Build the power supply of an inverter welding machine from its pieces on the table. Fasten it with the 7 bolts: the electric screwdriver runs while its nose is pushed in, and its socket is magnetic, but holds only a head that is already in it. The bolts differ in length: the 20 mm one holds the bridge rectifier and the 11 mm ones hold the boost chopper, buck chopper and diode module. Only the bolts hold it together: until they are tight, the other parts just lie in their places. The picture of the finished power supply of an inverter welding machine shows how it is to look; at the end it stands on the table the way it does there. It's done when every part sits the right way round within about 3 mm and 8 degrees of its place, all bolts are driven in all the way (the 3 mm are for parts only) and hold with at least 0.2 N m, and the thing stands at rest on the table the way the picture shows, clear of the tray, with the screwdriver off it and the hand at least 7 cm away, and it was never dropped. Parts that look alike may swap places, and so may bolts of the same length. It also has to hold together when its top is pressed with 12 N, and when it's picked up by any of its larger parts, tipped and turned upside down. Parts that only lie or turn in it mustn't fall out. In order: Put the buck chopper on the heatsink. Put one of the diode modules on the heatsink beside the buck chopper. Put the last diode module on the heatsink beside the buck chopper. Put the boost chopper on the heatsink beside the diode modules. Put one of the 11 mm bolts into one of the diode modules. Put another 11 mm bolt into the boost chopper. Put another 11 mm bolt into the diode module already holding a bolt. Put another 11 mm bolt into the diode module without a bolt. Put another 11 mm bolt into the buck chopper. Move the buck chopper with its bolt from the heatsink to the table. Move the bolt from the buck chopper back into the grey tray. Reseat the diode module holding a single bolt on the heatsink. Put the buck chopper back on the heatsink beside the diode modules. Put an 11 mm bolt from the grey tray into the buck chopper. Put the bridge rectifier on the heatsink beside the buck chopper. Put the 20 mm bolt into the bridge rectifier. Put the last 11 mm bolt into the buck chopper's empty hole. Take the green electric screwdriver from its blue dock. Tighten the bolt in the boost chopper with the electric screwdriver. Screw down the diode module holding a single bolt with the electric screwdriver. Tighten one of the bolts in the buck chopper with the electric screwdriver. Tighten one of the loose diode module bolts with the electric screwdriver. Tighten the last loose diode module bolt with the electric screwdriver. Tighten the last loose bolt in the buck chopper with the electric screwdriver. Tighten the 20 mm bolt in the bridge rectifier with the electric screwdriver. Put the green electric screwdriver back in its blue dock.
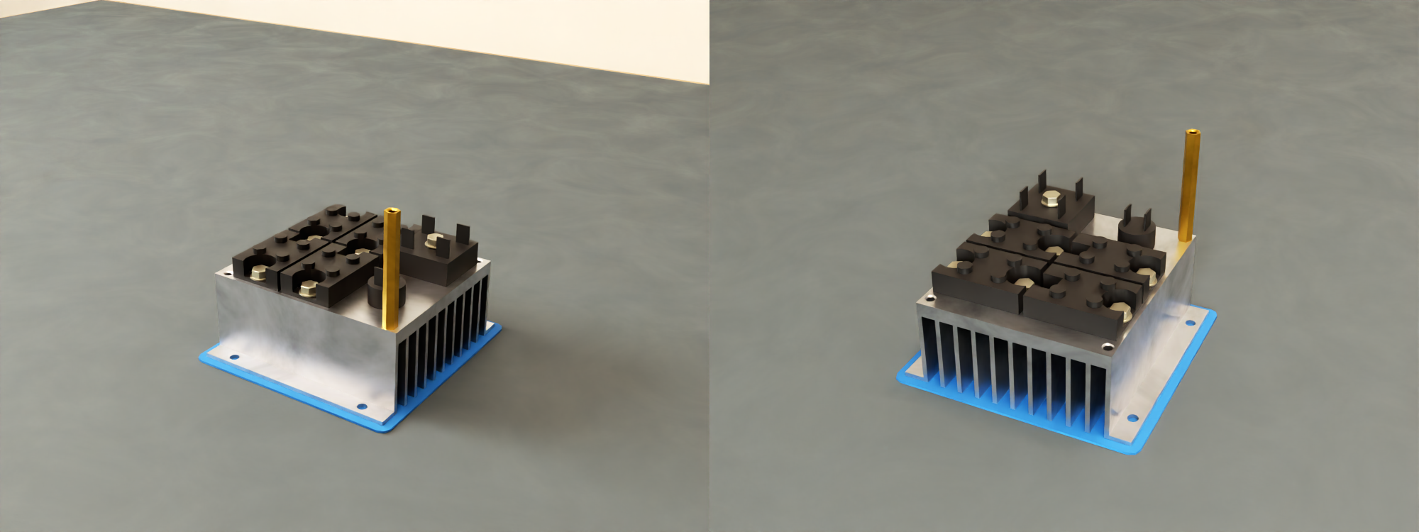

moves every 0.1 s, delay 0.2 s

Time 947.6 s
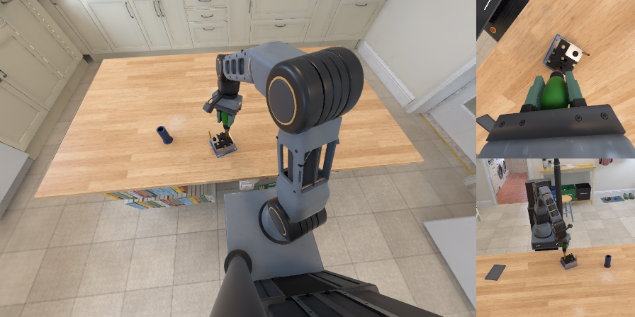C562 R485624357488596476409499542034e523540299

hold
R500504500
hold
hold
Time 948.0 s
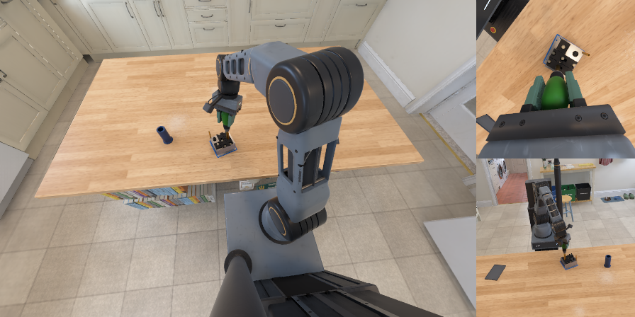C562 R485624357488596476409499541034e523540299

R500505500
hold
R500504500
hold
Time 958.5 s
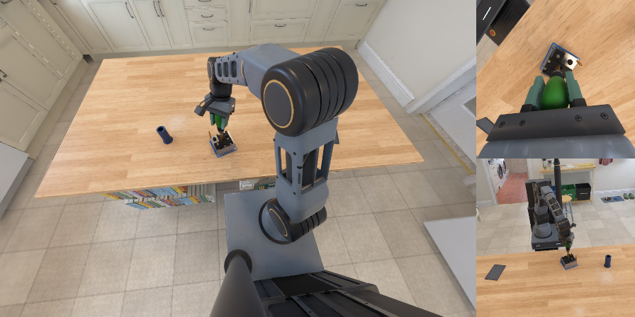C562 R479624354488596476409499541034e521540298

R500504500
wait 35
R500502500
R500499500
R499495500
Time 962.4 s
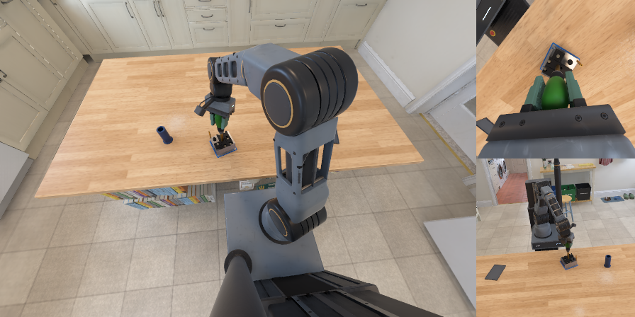C562 R479624354488596476409499542034e521540298

R499491501
R499486501
R500483500
R499486498
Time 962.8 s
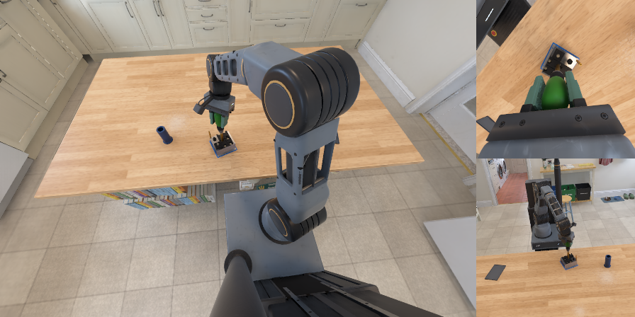C562 R479621354489596476409500542034e521540297

R496490494
R493494490
R491497487
R491499487
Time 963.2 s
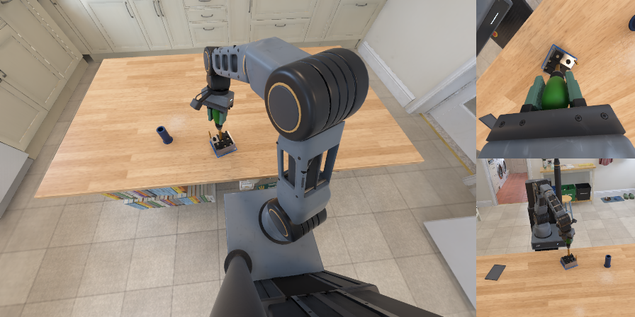C562 R478616352488596476409499542034e522539295

R493501490
R496502494
R498502498
R500503500
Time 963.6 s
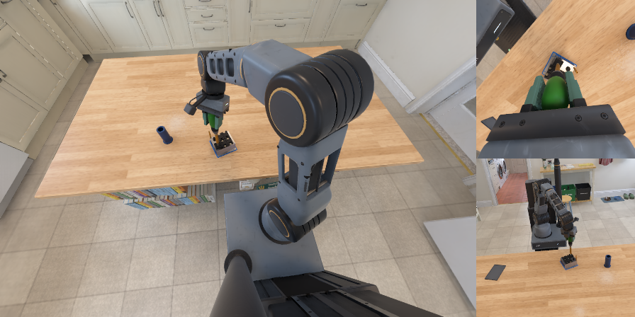C562 R474616347488596476409500542034e522538292

R501503500
R501502500
R501501500
R500501501
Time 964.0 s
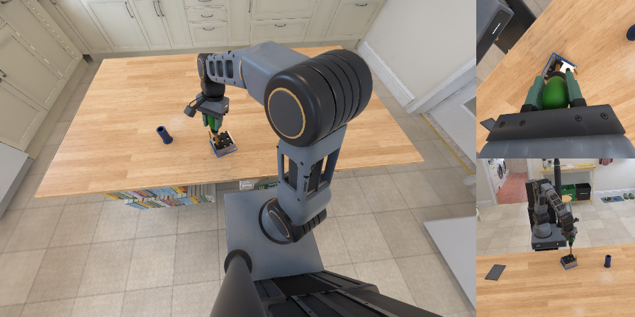C562 R474618347488596476409499542034e522538293

hold
R500500500
hold
hold
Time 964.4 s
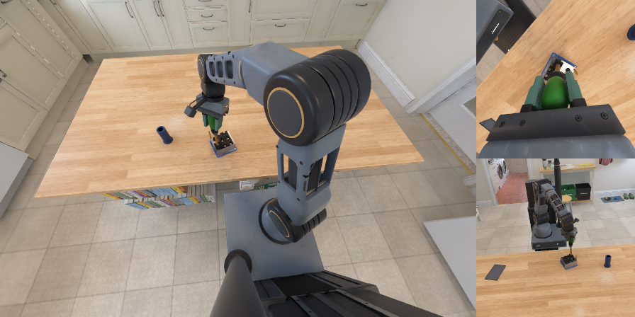C562 R474618347488596476409499542034e521538293

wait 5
R500501500
R500502500
R500503500
R500504500
hold
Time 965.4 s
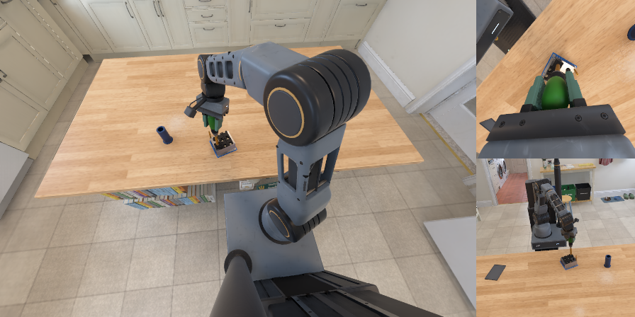C562 R474618347488596476409499542034e521538293

R500504500
hold
hold
R500503500
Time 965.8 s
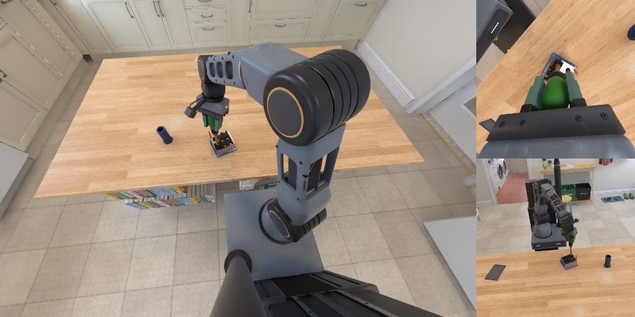C562 R474619347488596476409499542034e521538293

R501504501
R501504500
hold
R500503500
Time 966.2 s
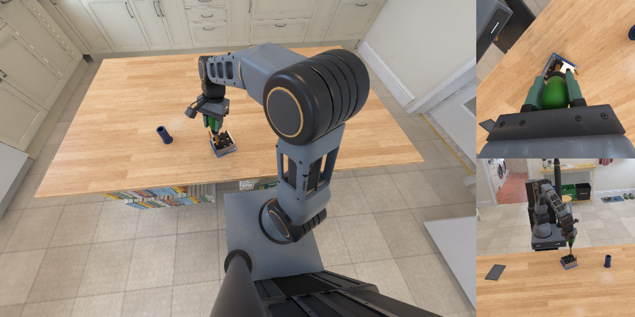C562 R474619347488596475409500542034e521539293

hold
R500504500
hold
hold
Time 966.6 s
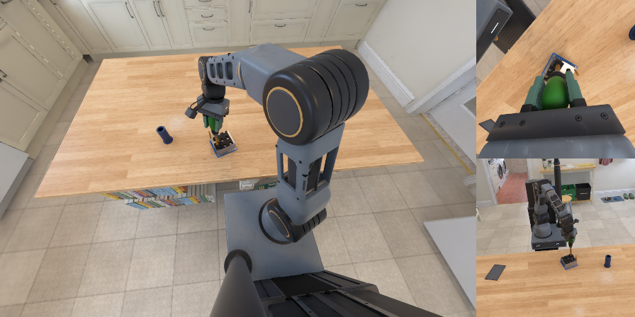C562 R474620347488596476409500542034e521539293

hold
hold
R500504500
hold
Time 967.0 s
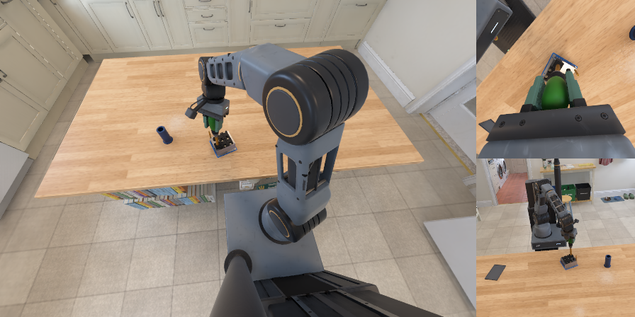C562 R474620347488596476409500542034e521539294

hold
hold
R500504500
hold
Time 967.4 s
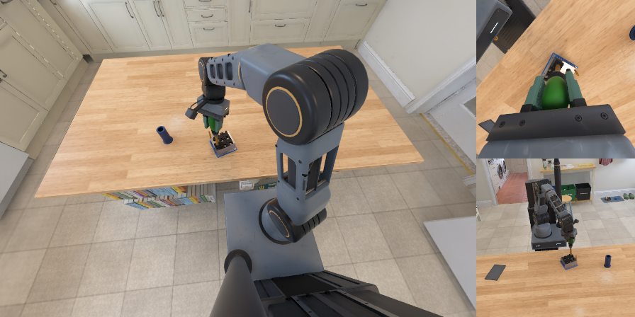C562 R474620347488596476409500542034e521539294

hold
hold
hold
R500504500
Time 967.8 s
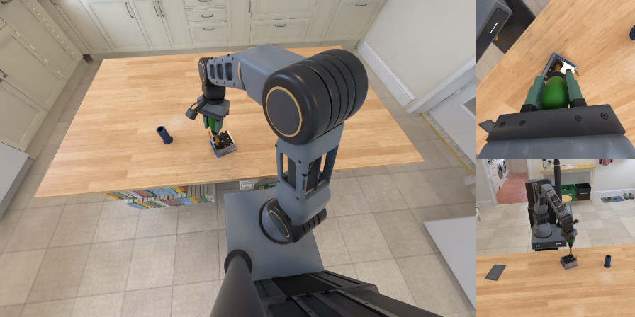C562 R474620347488596476409499542034e521539294

hold
hold
hold
hold
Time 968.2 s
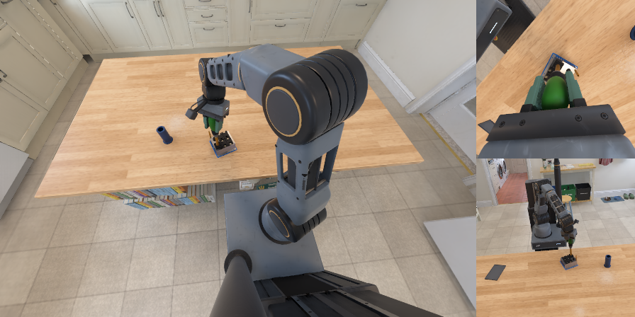C562 R474621347488596476409499542034e521539294

hold
R500504500
hold
hold
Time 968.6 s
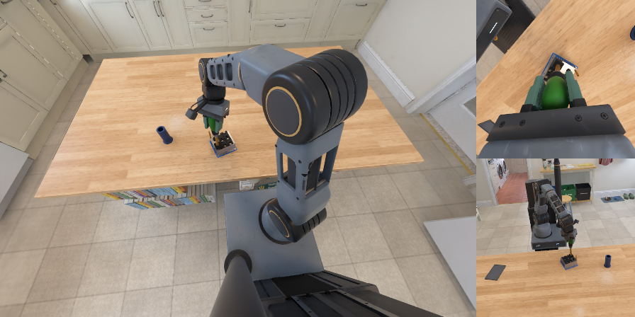C562 R474621347488596476409499542034e521539294

hold
hold
R500504500
hold
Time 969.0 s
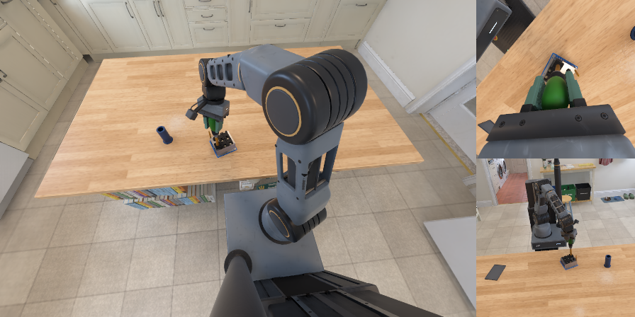C562 R474621347488596476409499542034e521539294

hold
hold
hold
R500504500
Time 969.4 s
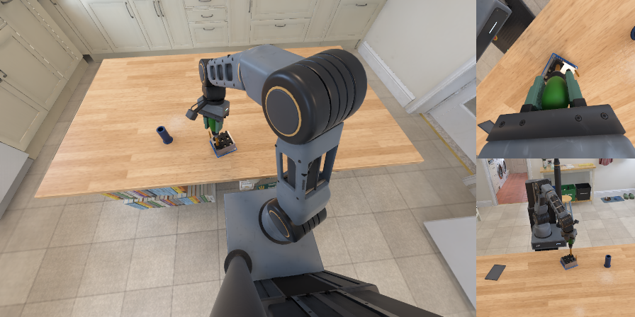C562 R474621347488596476409499542034e521539294

hold
hold
hold
hold
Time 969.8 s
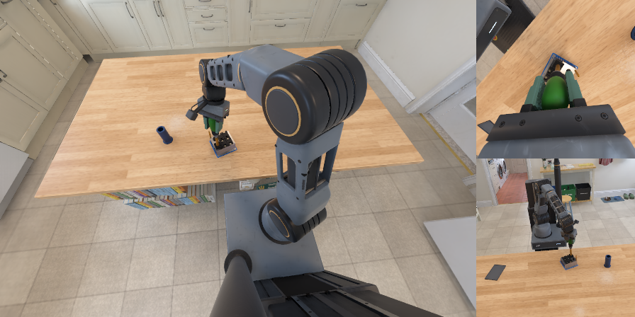C562 R474621347488596476409499542034e521539294

R500504500
hold
hold
hold
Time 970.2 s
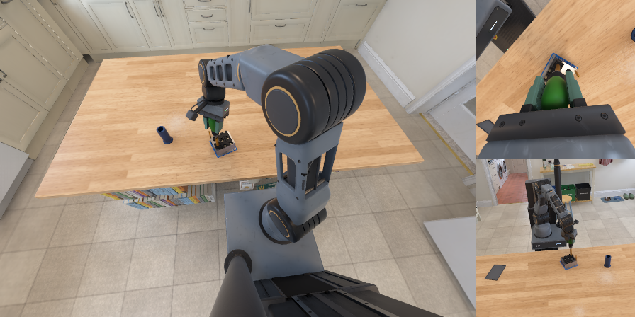C562 R474622347489596476409500541034e521539294

hold
hold
R500504500
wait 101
R500502501
R500499501
R499495501
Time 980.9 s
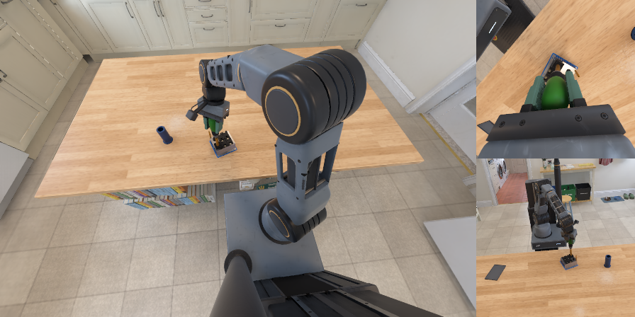C562 R474622347488596476409499542034e521539294

R498490501501501500500
R494482501502504500500
R489475503503508500500
R481472506504513499500
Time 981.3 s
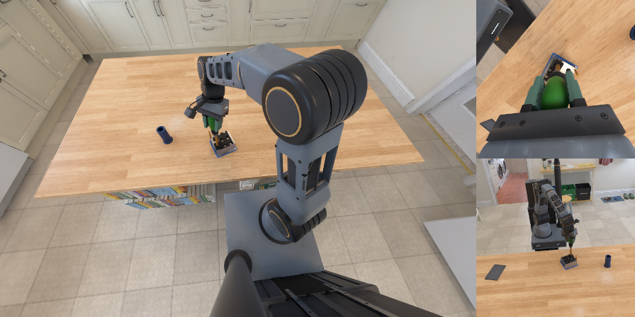C562 R474619347489596476410500543034e521539293

R473472508505518499500
R464473510505523499500
R458477511504527500500
R454484513502529500500
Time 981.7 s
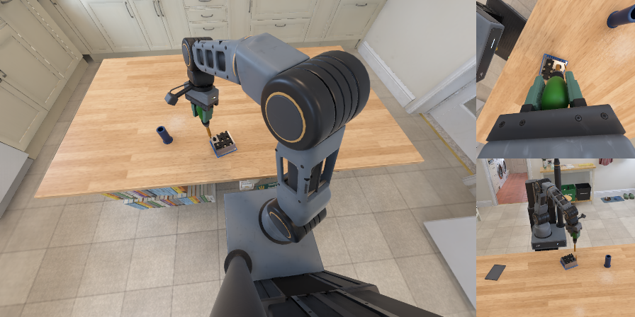C562 R464607350486598485421498562034e520538291

R452489513501529500500
R449495514500529501500
R448499514500530502500
R448502513499531503500
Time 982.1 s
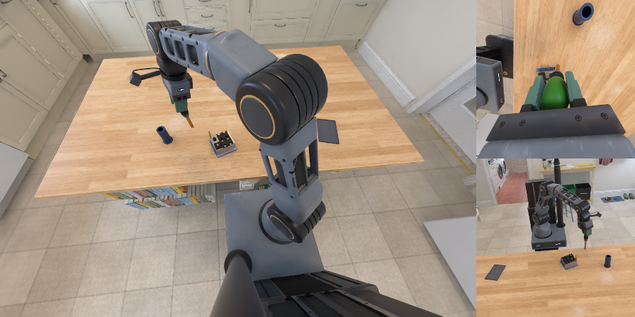C562 R445601356482598494453497588034e512542296

R450505512499530504500
R453508512499529504500
R458511511499526504500
R468512509499520504500
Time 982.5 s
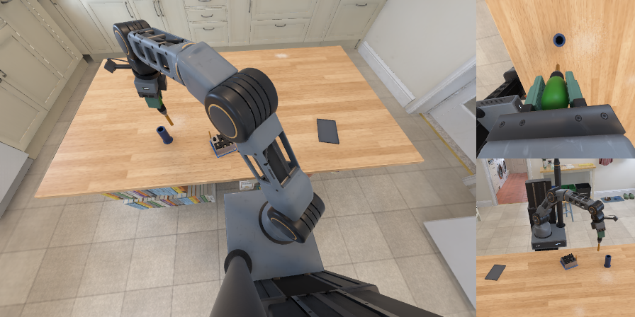C562 R423602361478597501496498600034e499551303

R478511506499515504500
R489508504499509502500
R495505502
hold
